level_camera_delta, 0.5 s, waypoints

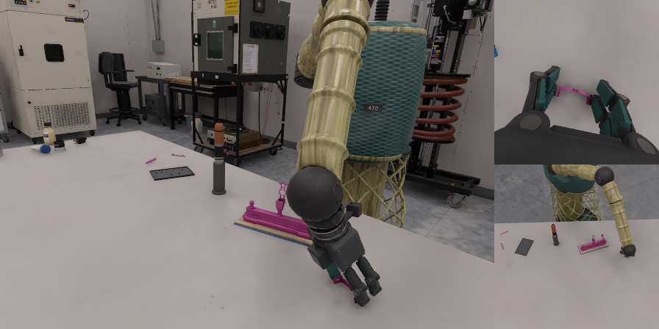R 217 403 520, 45 86 22, 43 0 -90, 66. Camera 429, 1 32 95, 100 -3 0

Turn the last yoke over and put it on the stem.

R497475501498499498494
